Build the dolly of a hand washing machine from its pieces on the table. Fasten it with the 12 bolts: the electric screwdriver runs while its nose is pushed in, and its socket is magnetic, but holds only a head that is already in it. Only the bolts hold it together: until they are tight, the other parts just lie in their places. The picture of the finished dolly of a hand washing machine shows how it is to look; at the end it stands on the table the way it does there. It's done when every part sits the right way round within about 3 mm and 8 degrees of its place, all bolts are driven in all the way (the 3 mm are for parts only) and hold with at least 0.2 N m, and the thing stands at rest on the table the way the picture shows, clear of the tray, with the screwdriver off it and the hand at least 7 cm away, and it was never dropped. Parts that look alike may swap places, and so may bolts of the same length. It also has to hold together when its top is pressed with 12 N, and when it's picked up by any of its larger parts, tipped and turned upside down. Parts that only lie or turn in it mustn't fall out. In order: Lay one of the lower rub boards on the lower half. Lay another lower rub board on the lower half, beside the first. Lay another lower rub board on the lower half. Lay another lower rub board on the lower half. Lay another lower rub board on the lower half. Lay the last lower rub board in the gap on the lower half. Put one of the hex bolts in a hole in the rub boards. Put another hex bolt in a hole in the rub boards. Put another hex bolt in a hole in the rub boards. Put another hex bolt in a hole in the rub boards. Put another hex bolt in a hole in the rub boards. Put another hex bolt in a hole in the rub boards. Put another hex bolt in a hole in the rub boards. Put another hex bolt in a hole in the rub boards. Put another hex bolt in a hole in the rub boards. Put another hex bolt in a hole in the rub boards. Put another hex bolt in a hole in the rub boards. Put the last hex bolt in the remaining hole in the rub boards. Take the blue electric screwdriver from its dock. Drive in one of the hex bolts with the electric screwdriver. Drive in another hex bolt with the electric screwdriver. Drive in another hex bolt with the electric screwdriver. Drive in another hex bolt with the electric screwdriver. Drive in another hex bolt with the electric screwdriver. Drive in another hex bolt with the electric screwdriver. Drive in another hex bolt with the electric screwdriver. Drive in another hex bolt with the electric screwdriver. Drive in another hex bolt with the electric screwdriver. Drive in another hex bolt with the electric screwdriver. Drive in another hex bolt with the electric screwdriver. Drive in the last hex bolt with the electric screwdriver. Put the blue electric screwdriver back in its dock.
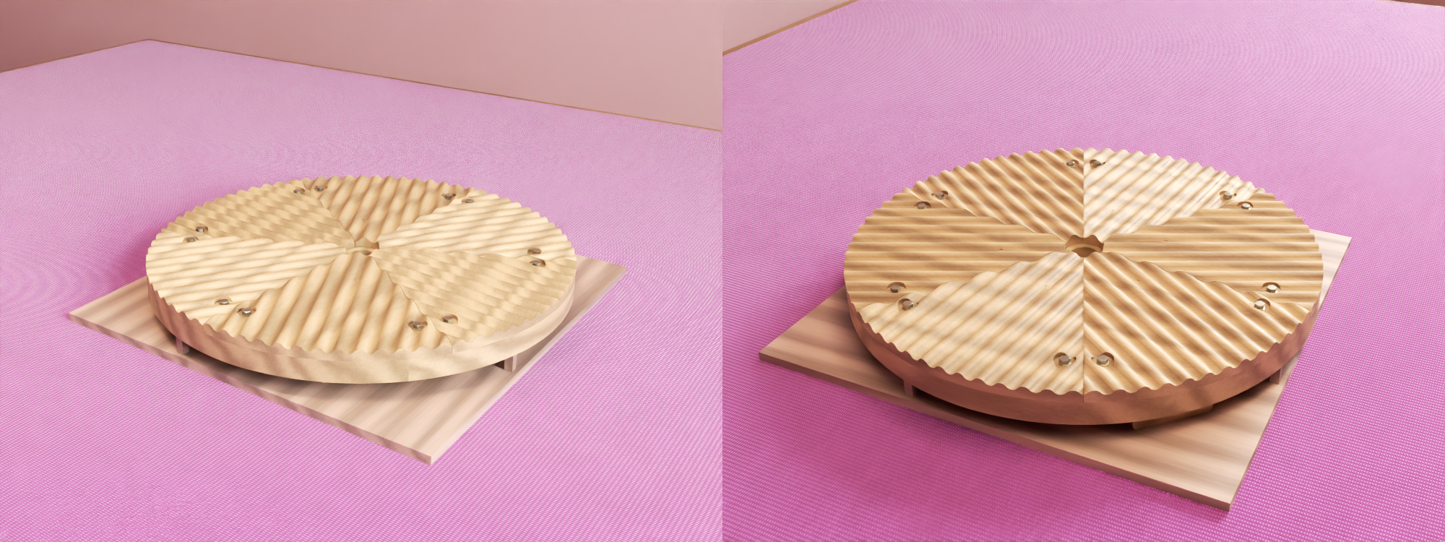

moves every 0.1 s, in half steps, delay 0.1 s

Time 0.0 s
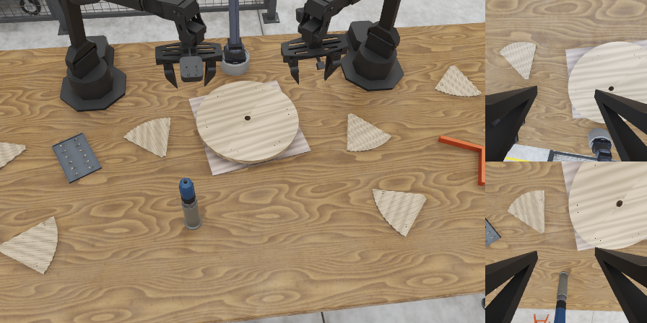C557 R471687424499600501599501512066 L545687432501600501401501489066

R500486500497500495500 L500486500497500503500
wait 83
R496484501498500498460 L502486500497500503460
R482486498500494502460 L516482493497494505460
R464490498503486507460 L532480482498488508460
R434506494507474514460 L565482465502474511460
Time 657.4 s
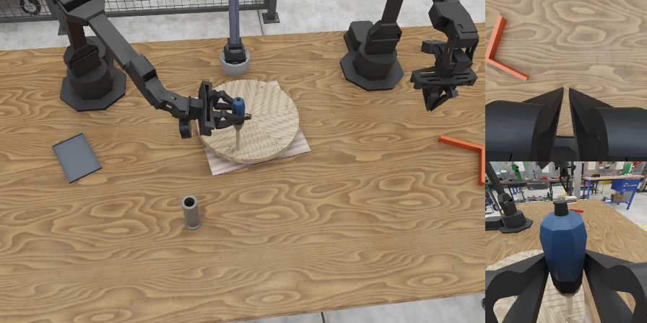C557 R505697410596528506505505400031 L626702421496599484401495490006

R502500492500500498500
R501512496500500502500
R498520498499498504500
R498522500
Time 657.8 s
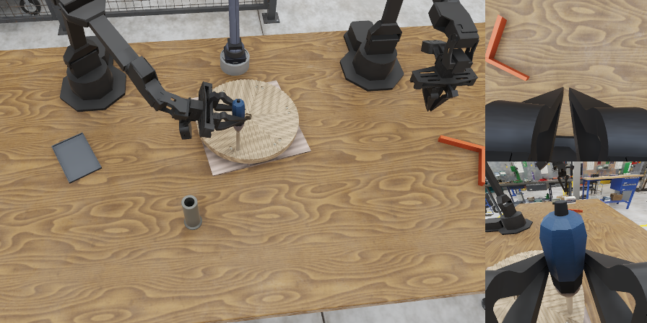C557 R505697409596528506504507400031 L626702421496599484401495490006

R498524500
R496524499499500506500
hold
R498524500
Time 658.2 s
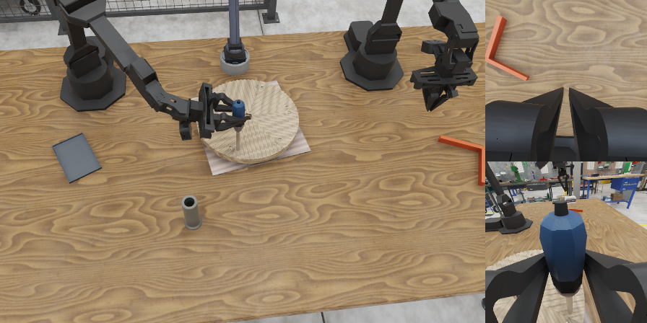C557 R505698409596528506504507400031 L626702421496599484401495490006

hold
R496524499
hold
R496524501
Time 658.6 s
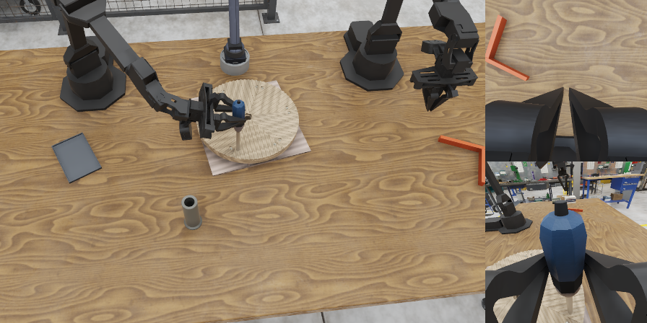C557 R505698409596528506504507400031 L626702421496599484401495490006

hold
R496524499
hold
hold
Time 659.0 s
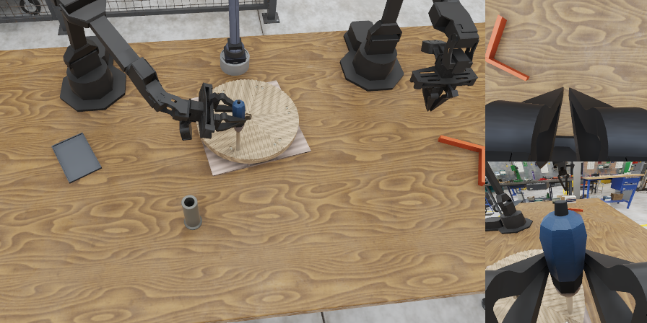C557 R505698409596528506505506400031 L626702421496599484401495490006

R496524499
hold
hold
R497524497
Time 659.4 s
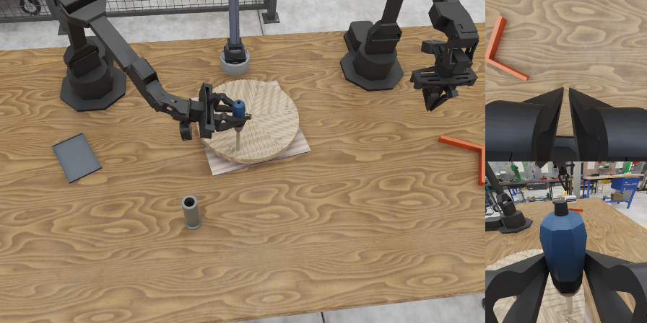C557 R505698409596528506505506400031 L626702421496599484401495490006

hold
R497524497
hold
hold
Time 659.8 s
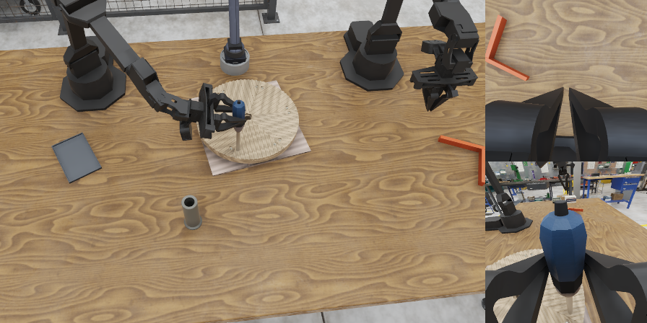C557 R505698409596528506505506400031 L626702421496599484401495490006

R496524499
hold
R497524497
hold
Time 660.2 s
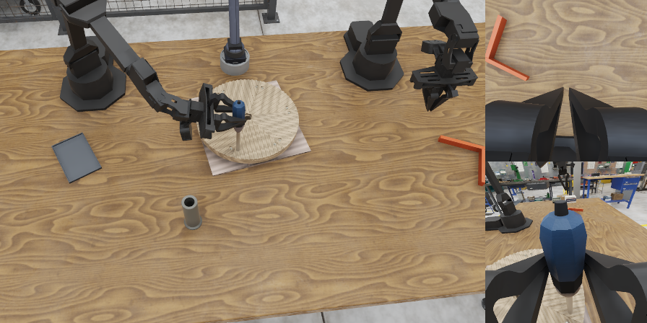C557 R505699409596528506505506400031 L626702421496599484401495490006

R497524497
hold
R497524497
hold
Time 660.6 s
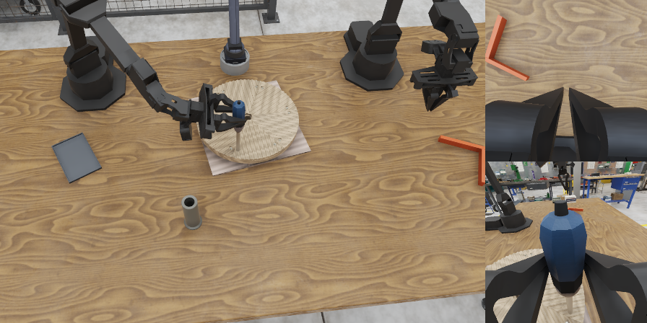C557 R505699409596528506505506400031 L626702421496599484401495490006

R497524497
hold
R497524497
hold
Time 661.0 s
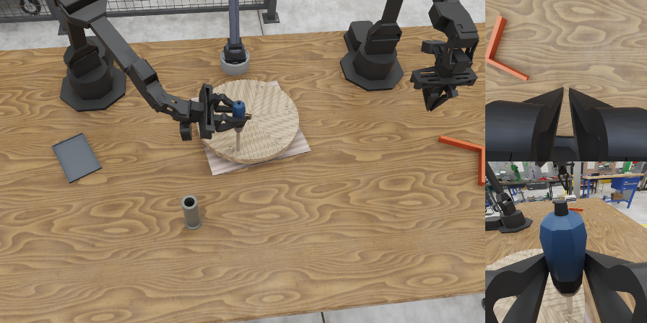C557 R505699409596528506505507400031 L626702421496599484401495490006

hold
hold
R497524497
hold
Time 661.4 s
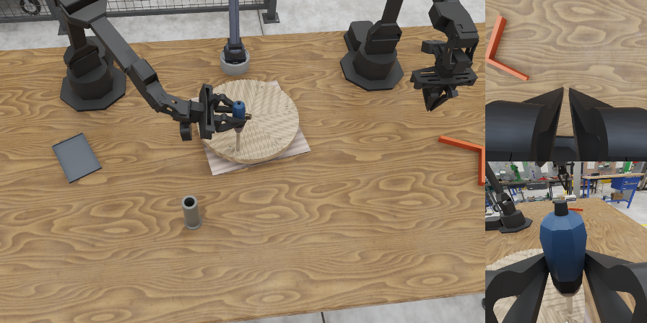C557 R505699409596528506505507400031 L626702421496599484401495490006

hold
hold
hold
hold
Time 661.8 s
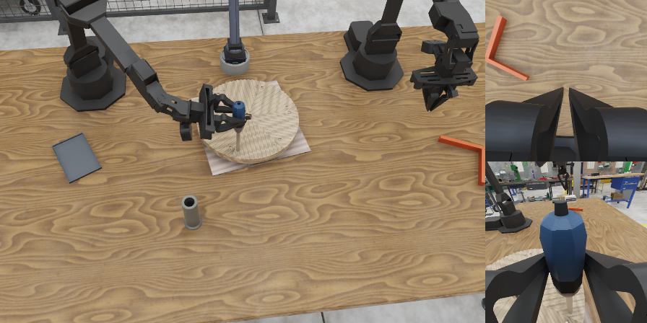C557 R505699409596528506504507400031 L626702421496599484401495490006

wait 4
R496522499
R496512499497500503500
R496498499496500501500
R498480500494500499500
R498464498493500494500
R500454498493500492500
R500448498494500491500
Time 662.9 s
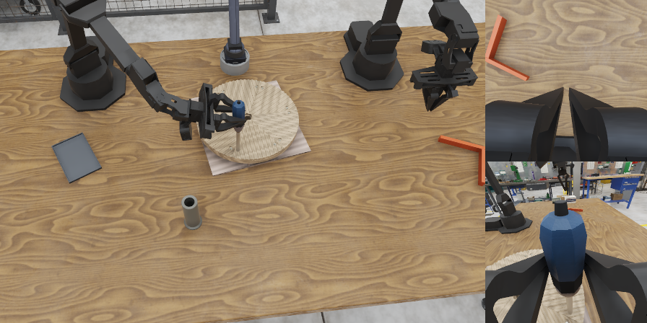C557 R505698409596528506504507400031 L626702421496599484401495490006

R500442500
R502438500
R502432500
R500426500494500489500
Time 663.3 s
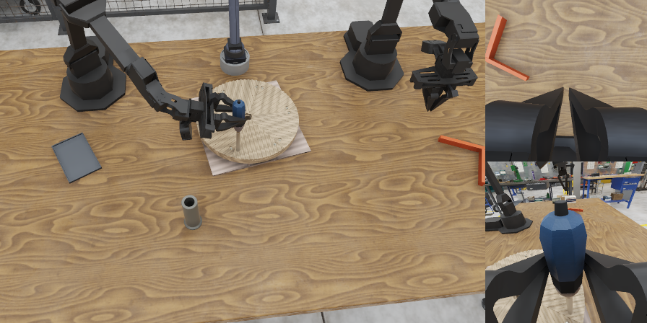C557 R505698409596528506505507400031 L626702421496599484401495490006

R498418500
R498414502
R497416503
R496420501
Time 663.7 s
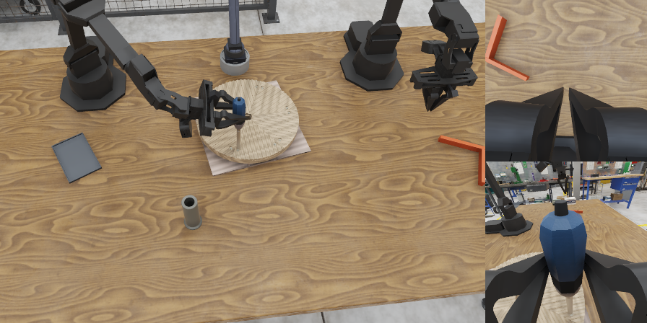C557 R505694409596528506504508400031 L626702421496599484401495490006

hold
R498434502
hold
hold
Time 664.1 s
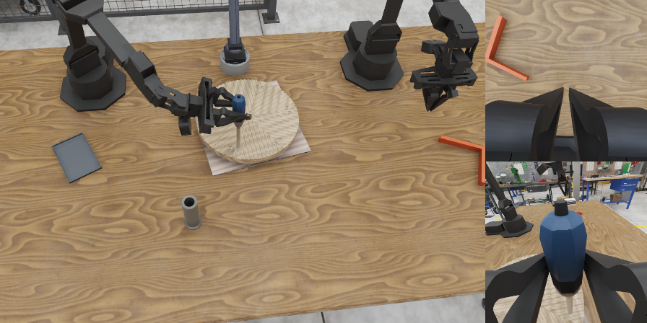C557 R505693409596528506505508400031 L626702421496599484401495490006

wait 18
R498442502492500490500
hold
hold
hold
hold
hold
hold
hold
R497436497
R493426486492502490500
R485416464494504491500
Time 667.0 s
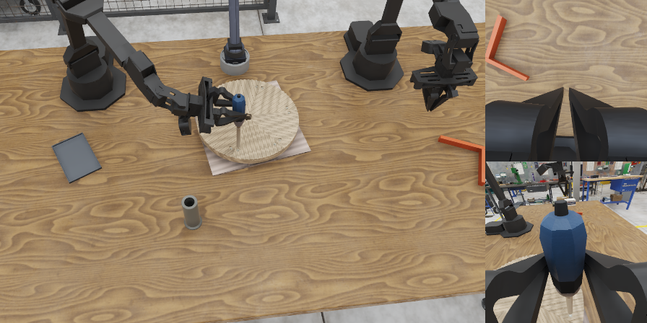C557 R505692409596528507505507400031 L626702421496599484401495490006

R473410435496508491500
R460404410498512491500
R448402389495516493500
R440408379495518495500
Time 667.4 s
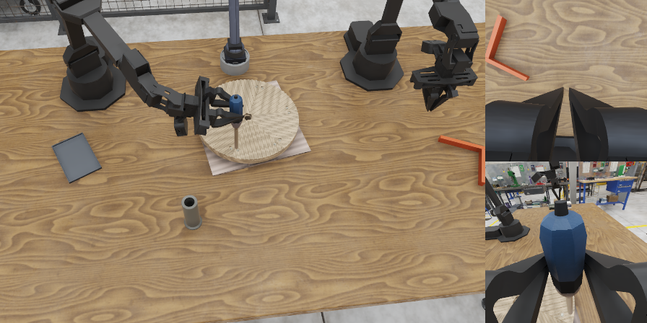C557 R501684399596526503500509400031 L626702421496599484401495490006

R436416376493520496500
R432426379493520496500
R429436381493520496500
R424448386495520497500
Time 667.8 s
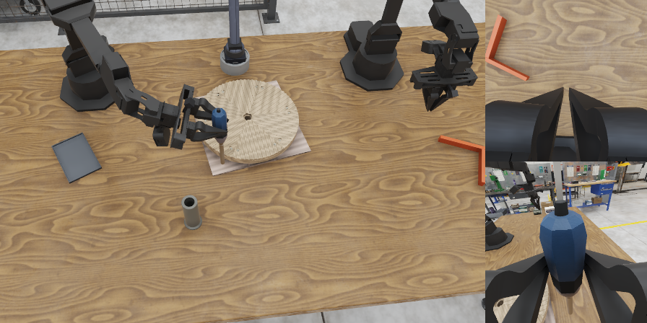C557 R491675379596526492489508401031 L626702421496599484401495490006

R417458388494520499500
R422466404494518499500
R436472427494514499500
R458474456495510497500
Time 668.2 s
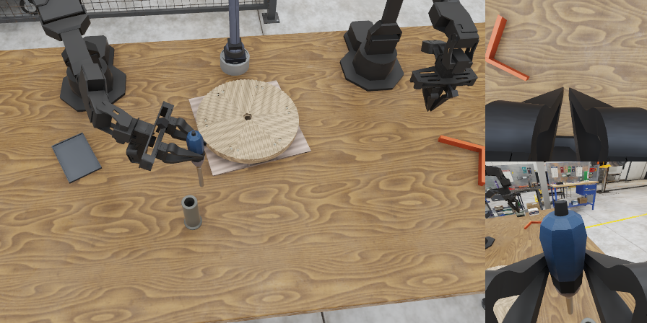C557 R479673362594527481478507403031 L626702421496599484401495490006

R481472482495504497500
hold
hold
R502470502
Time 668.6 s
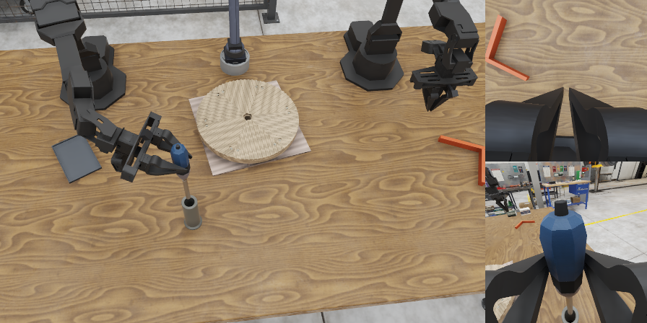C557 R475673358593528478475507403031 L626702421496599484401495490006

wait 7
R502476502
R503486503497500495500
R503498503
R505514503498502498500
R504532501
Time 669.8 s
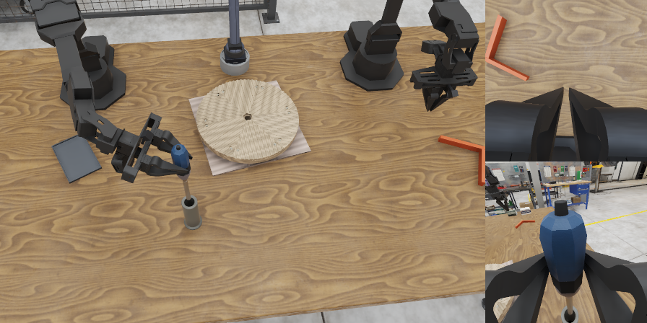C557 R475675358594528478476506403031 L626702421496599484401495490006

R504546499
R503558497499502496500
R501566494499504496500
R501564494
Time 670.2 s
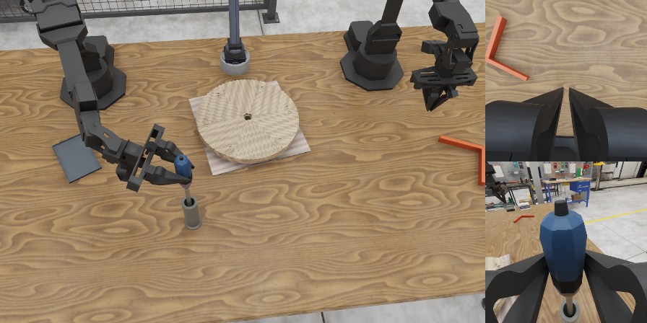C557 R475685358593529478475506403031 L626702421496599484401495490006

R501556494
R503542497
R503526497
R503514497
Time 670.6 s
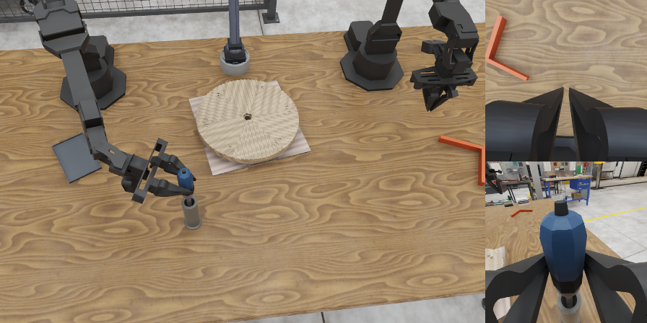C557 R475698357593529477474506404031 L626702421496599484401495490006

R503504497
R502500498497504495500
R500498498
R502498498
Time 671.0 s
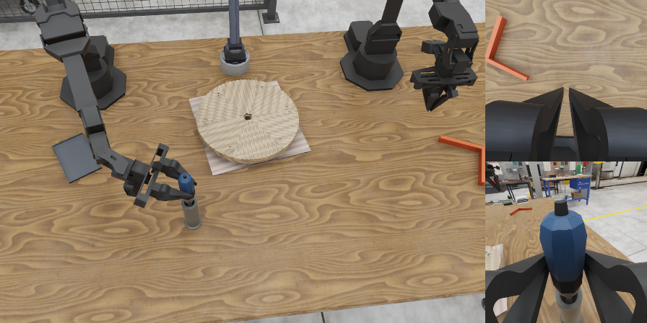C557 R475702357593529476473506404031 L626702421496599484401495490006

R502498498
R504498499
R502498498
R502496498
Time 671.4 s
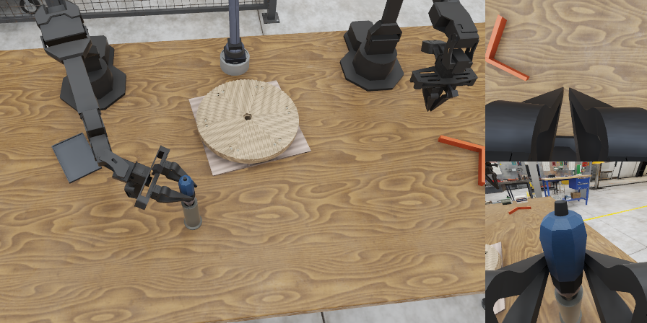C557 R475705357593528476473506404031 L626702421496599484401495490006

R503492497
R503488497
hold
hold
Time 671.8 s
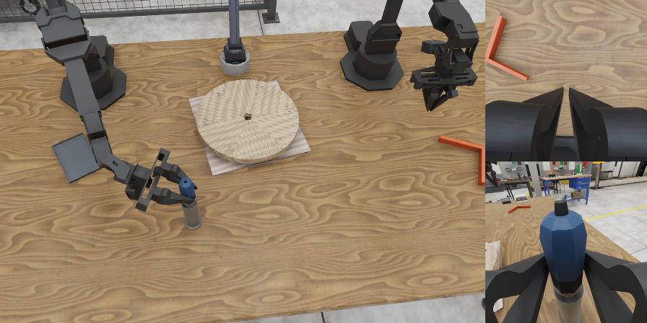C557 R475707357593528476473506404031 L626702421496599484401495490006

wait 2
R502480498498500498515
R502480498497500497507
hold
R502480498497500497500
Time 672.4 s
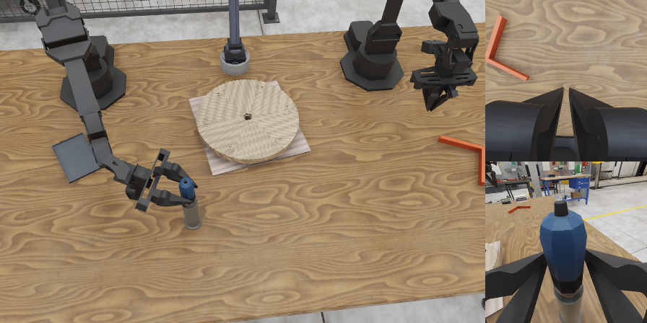C557 R475707357593528476473507404038 L626702421496599484401495490006

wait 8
R502476500497500497522
R500464502495500497500
R495456505493500496500
R492454507
